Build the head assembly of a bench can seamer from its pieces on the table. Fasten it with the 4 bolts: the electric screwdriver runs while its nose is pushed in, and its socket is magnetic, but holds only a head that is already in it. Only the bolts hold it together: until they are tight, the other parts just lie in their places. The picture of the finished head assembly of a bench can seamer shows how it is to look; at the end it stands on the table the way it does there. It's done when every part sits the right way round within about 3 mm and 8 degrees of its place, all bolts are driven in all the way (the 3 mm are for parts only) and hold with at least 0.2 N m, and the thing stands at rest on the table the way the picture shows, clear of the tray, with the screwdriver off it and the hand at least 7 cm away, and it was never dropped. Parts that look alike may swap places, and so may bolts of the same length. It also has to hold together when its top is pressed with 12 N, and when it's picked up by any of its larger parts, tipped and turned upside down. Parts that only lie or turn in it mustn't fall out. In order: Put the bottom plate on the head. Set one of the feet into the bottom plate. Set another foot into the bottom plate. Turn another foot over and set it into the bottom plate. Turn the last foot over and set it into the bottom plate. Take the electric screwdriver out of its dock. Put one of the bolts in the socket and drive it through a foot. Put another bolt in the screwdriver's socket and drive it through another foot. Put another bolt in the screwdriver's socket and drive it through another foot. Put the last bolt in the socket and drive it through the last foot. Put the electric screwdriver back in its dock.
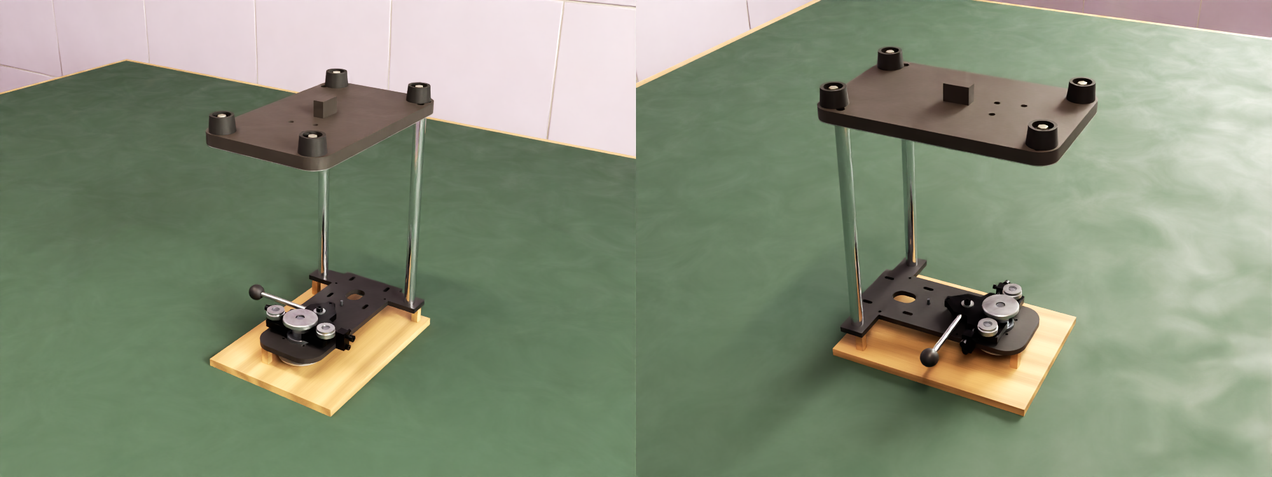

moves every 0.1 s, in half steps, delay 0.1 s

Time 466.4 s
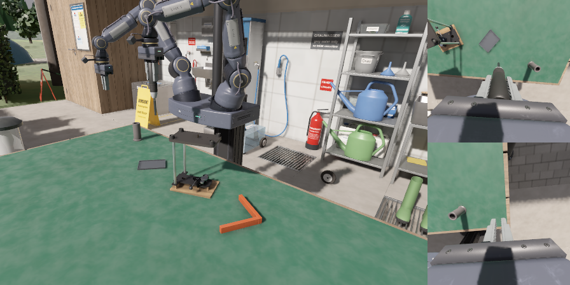C522 R358567592500600500425500566011e414465626 L438543519501600501425500566033e512461524

L433516591
L434518587
L436518585498502502500
L436522587
L439524582
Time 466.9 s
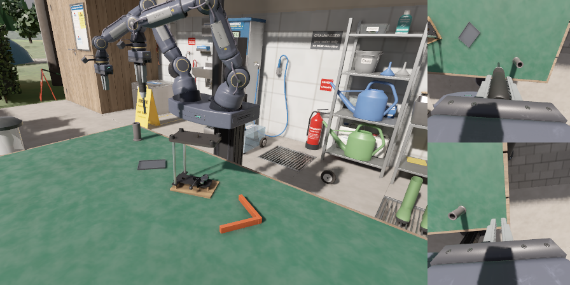C522 R358567592500600500425500566011e414465626 L420548542501600500425500566033e493465532

L441528582
L448532574
L461536557
L476532532
L490516512
